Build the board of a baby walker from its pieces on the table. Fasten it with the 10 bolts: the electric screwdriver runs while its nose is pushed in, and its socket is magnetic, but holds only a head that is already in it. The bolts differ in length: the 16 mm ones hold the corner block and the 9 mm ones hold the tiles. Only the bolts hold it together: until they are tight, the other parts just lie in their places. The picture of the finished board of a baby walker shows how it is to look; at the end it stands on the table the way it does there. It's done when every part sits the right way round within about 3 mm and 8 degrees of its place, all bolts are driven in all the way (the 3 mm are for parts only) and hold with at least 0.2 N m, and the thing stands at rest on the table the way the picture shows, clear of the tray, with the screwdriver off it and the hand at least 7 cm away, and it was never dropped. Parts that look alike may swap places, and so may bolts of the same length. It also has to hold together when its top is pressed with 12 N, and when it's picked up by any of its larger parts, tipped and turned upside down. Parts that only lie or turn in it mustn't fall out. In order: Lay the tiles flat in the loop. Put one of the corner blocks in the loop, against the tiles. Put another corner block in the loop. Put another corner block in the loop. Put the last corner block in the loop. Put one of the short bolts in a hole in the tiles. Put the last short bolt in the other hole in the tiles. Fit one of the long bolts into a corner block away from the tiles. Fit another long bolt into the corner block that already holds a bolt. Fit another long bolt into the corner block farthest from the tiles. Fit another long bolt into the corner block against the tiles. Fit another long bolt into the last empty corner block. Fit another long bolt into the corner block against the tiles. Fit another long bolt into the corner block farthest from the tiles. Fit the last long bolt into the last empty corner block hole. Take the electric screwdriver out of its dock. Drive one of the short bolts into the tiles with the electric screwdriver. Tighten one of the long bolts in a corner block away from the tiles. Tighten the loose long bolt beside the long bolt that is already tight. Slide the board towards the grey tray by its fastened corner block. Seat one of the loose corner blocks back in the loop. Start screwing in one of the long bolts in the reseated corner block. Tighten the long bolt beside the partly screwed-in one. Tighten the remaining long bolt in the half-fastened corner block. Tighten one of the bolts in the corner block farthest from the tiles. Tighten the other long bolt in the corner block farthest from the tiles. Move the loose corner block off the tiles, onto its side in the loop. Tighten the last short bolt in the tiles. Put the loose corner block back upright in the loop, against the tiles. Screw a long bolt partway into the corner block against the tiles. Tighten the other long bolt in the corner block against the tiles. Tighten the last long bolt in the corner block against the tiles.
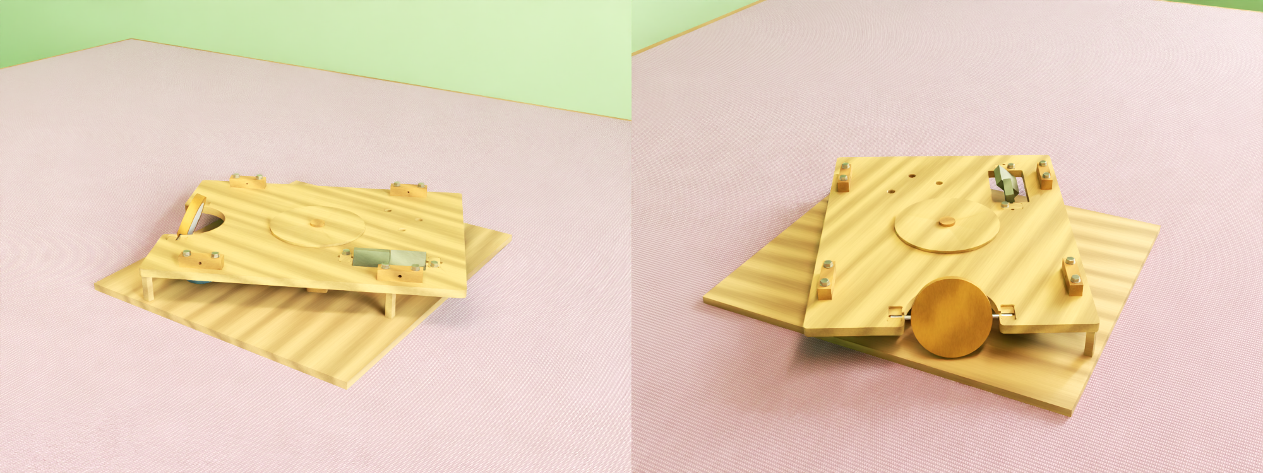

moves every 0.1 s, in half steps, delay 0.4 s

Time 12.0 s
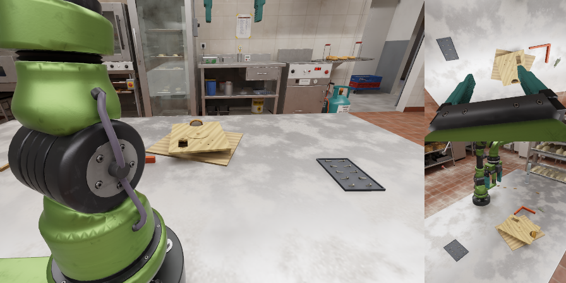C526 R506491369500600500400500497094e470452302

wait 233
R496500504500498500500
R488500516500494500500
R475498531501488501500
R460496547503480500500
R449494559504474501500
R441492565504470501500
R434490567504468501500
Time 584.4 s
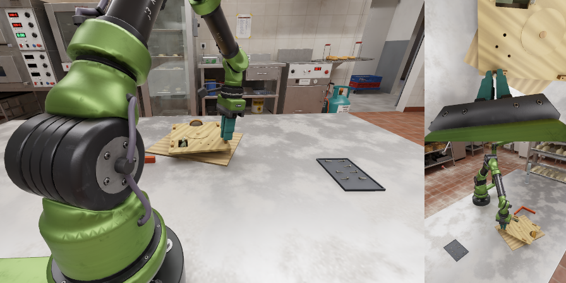C526 R505569392492600497462499593011e478468337

hold
hold
hold
hold
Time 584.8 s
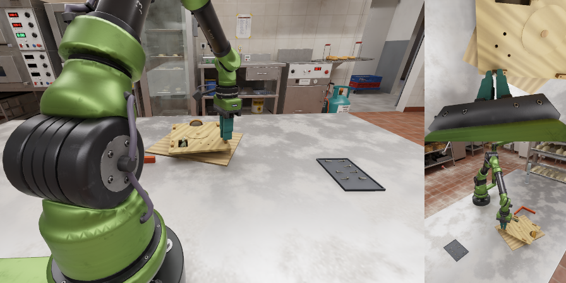C526 R505569392500600500462499593011e476467335

hold
hold
hold
hold
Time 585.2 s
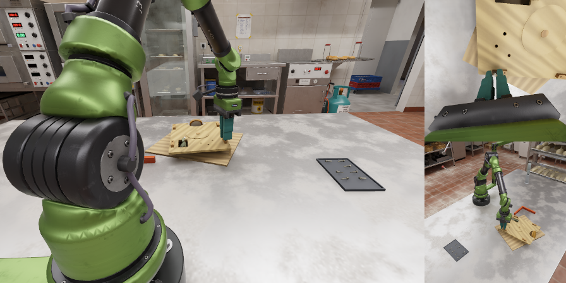C526 R505569392499600500462499593011e476467336

hold
hold
hold
R499502499
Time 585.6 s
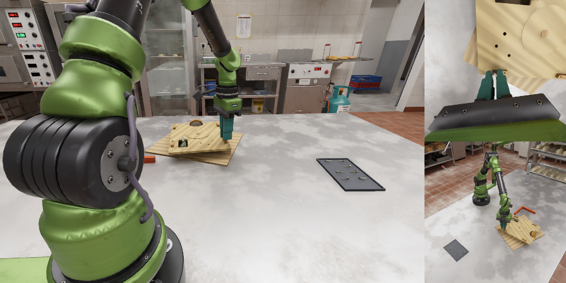C526 R505569392499600500462499593011e476467336

R497502497499500499500
R499502499
hold
hold
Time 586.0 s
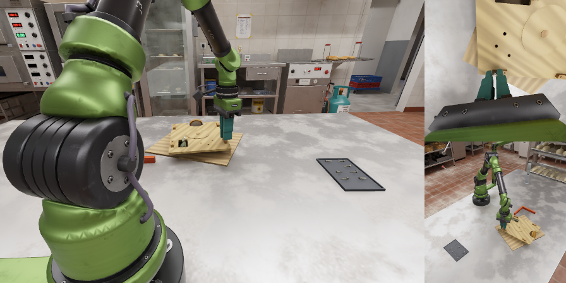C526 R505569392499600500462499593011e476467336

hold
hold
hold
hold
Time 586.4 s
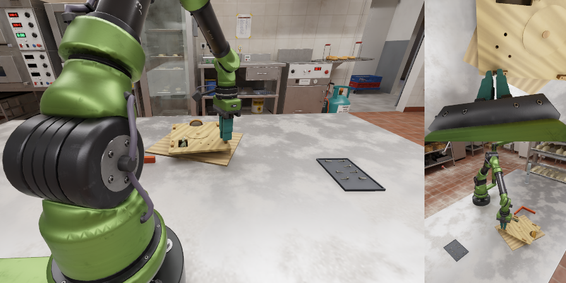C526 R505569392500600500462500593011e475467336

hold
hold
hold
hold
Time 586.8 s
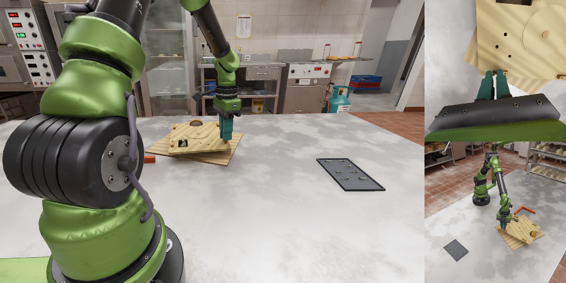C526 R505569392500600500462500593011e475467336

hold
hold
hold
hold
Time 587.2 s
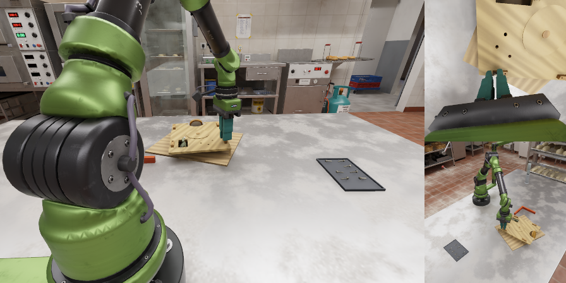C526 R505569392500600500462500593011e475467336

R501498499
R500498497
hold
hold
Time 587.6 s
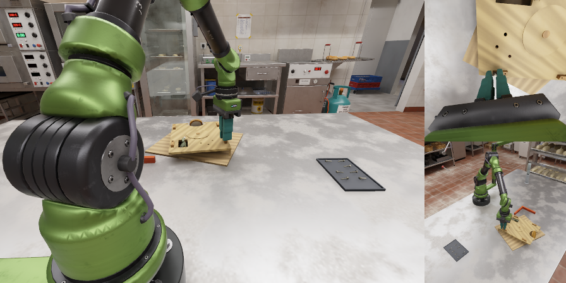C526 R505569392500600500462500593011e475467336

hold
hold
hold
R500500500500500500497
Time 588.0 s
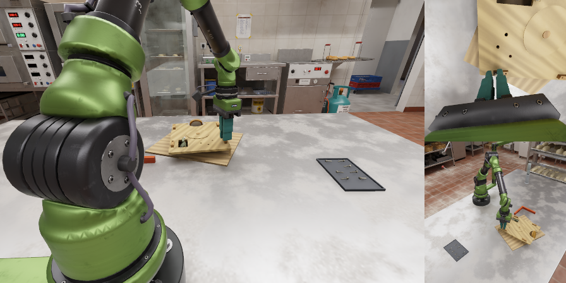C526 R505569391500600500462500593011e475467335

R500500500500500500508
hold
hold
R500500500500500500497
R500500500500500500497
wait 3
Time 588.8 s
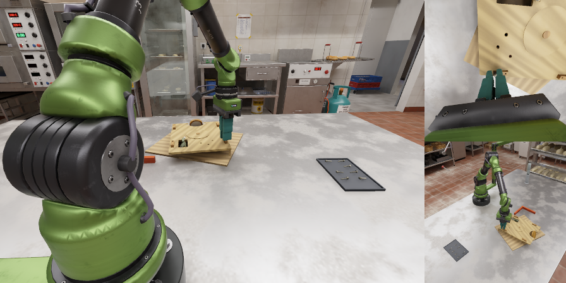C526 R505569391500600500462500593009e475467335

hold
hold
R500500500500500500508
hold
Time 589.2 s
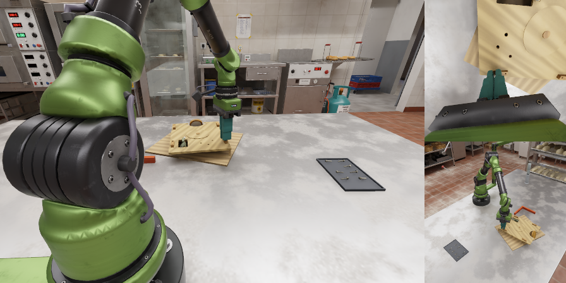C526 R505569391500600500462500593005e475467335

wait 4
R500500500500500500507
R500502500
R500504503500498500500
R500504503500484500500
R500502503500464500500
R501502501500438500500
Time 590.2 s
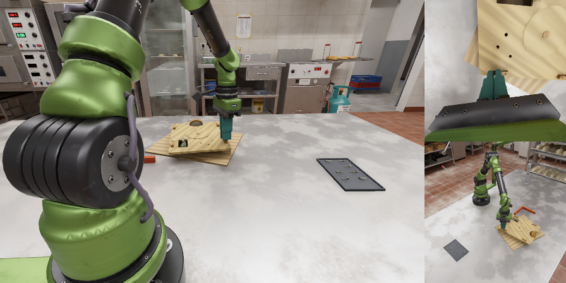C526 R505569391500600500462500593006e475467335

R501504501501418499500
R500504500503408500500
R501504499501404501500
R501504499500404500500
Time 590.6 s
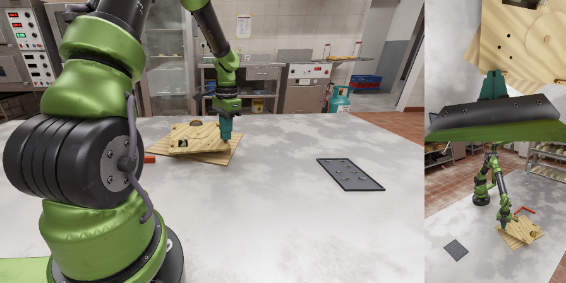C526 R505569392500600499451500587005e476467335

R500504497500404500500
R500504497500404500500
R501504499500404500500
R500504500500404500500
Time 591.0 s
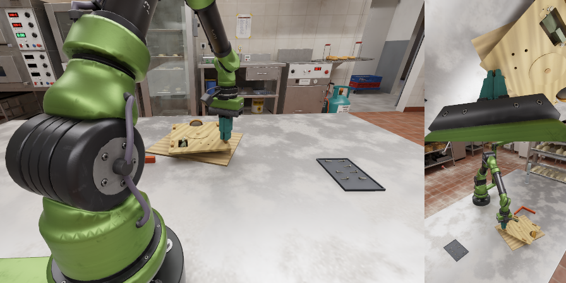C526 R505569392500600500413500549005e480466333

R500504500500406500500
R500504500500420500500
R500504500500438500514
R499504499500464500507
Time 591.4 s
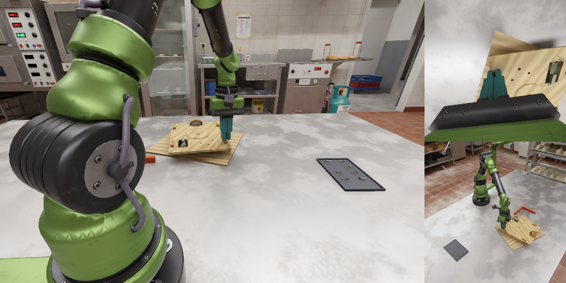C526 R505569391500600500404500473005e485466332

R499504499500486500500
hold
R500502500500498500500
R500498500500482500500
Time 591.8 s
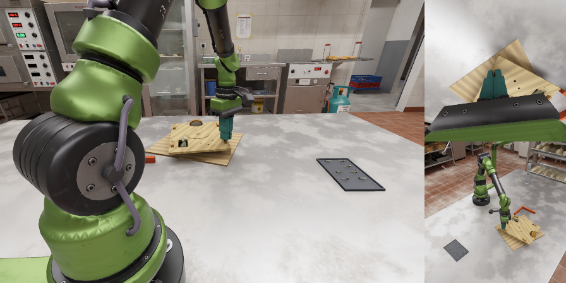C526 R505569391500600500434500425005e488467330

R500498500500460500500
R501498501500432500500
R501500501500410500500
R500500500500398500500
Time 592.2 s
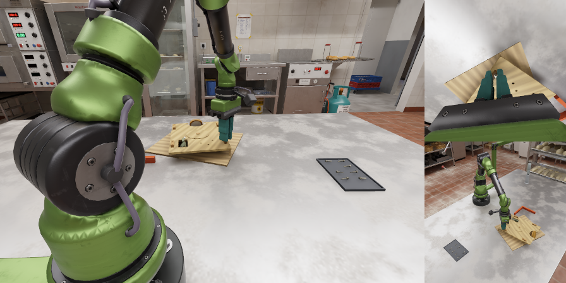C526 R505570391500600500439500421012e488467330

R499500499500394500500
R500498500500392500500
R500500500500394500500
R500500500500412500500
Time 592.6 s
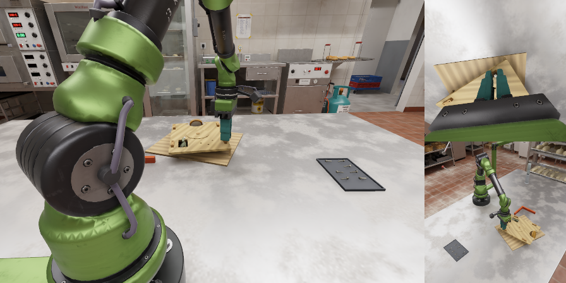C526 R505570391500600500481500402012e491468329

R500500500500434500500
R500498500501462501500
R500500500501486501500
R500500500
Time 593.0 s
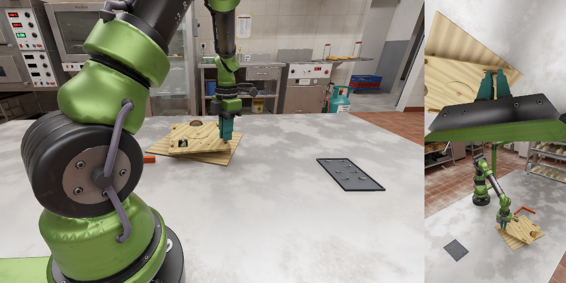C526 R505569391500600500556500417012e496469328

hold
hold
R500500500500500500497
R500500500500500500508
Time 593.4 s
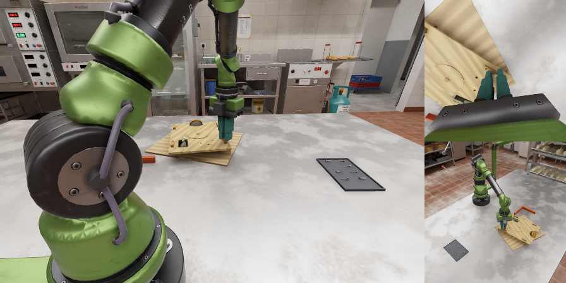C526 R505569391499600500579501439012e498469327

hold
hold
R500500500500500500497
R500500500500500500497
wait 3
